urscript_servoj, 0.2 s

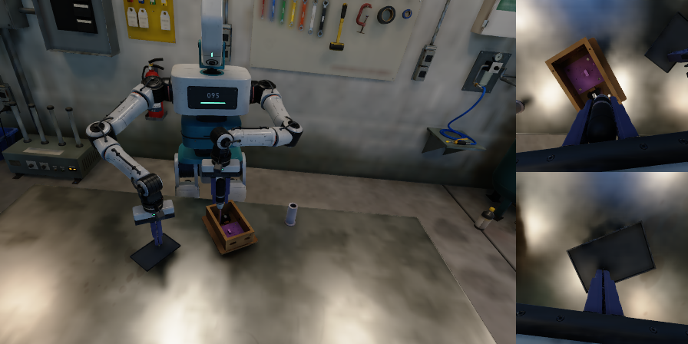R joints 69 36 -84 78 75 -80 -151, 527 -222 16, 0 0 -100, 23 -97 0, 2. L joints 79 11 -77 84 77 -99 67, 472 9 153, 1 0 -100, -5 -100 0, 34. Torso joints 358. Base. Camera 1312 -71 855, -80 20 -56, 19 98 9
servoj([1.2100, 0.6229, -1.4717, 1.3543, 1.3079, -1.3999, -2.6384]) # right
rq_move(252) # right
servoj([1.3745, 0.1929, -1.3440, 1.4608, 1.3522, -1.7330, 1.1775]) # left
rq_move(187) # left
set_torso([0.358])
set_base([0.000, 0.000, 0.0000])

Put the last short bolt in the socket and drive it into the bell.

servoj([1.2083, 0.6186, -1.4725, 1.3450, 1.3084, -1.3982, -2.6430]) # right
rq_move(255) # right
servoj([1.3543, 0.1929, -1.3547, 1.4475, 1.3390, -1.7136, 1.1638]) # left
rq_move(207) # left
set_base([0.000, 0.000, -0.0002])
